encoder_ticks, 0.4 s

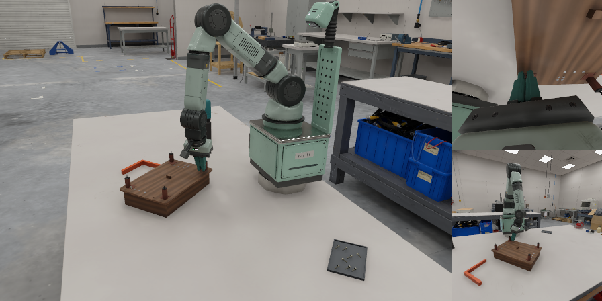R joints 3 44 7 128 134 -27 -7, 319 -68 92, -19 -25 -95, 80 -60 0, 6. Camera 673 1123 659, -33 -87 -37, -94 35 1
2084,2547,2129,3508,3577,1736,1972,6

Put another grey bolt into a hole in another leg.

2080,2549,2123,3515,3570,1746,1980,0
